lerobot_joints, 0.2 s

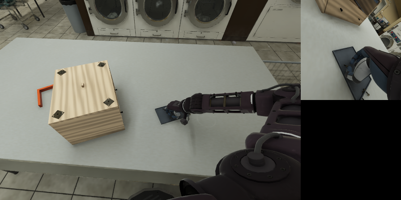R joints 45 74 -85 105 41 -22 36, 419 -298 12, 0 0 -100, 93 38 0, 2, tips 15 29 90, 15 51 92, 5 36 62, -9 34 55, -18 33 50. Torso joints 671. Base. Head -26 51. Camera 118 -36 626, 56 -27 -78, -44 -90 0
{"j1.pos": 44.7, "j2.pos": 74.3, "j3.pos": -85.2, "j4.pos": 104.6, "j5.pos": 40.5, "j6.pos": -22.1, "j7.pos": 35.6, "grip.pos": 3, "thumb_x.pos": 14.7, "thumb_y.pos": 28.6, "thumb_z.pos": 90.4, "index_x.pos": 15.2, "index_y.pos": 50.7, "index_z.pos": 92.0, "middle_x.pos": 5.0, "middle_y.pos": 36.4, "middle_z.pos": 62.5, "ring_x.pos": -8.5, "ring_y.pos": 33.9, "ring_z.pos": 55.2, "little_x.pos": -18.1, "little_y.pos": 32.5, "little_z.pos": 50.0, "t1.pos": 671.3, "forward.pos": 0.0, "left.pos": 0.0, "turn_left.pos": 0.0, "pan.pos": -25.8, "tilt.pos": 51.4}

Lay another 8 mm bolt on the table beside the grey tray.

{"j1.pos": 44.2, "j2.pos": 74.3, "j3.pos": -85.1, "j4.pos": 105.0, "j5.pos": 39.8, "j6.pos": -22.0, "j7.pos": 35.8, "grip.pos": 3, "thumb_x.pos": 14.7, "thumb_y.pos": 28.6, "thumb_z.pos": 90.8, "index_x.pos": 15.5, "index_y.pos": 50.4, "index_z.pos": 92.3, "middle_x.pos": 4.7, "middle_y.pos": 36.5, "middle_z.pos": 62.3, "ring_x.pos": -8.5, "ring_y.pos": 33.9, "ring_z.pos": 55.3, "little_x.pos": -17.9, "little_y.pos": 32.5, "little_z.pos": 50.1, "t1.pos": 671.3, "forward.pos": 0.0, "left.pos": 0.0, "turn_left.pos": 0.0, "pan.pos": -25.7, "tilt.pos": 51.4}
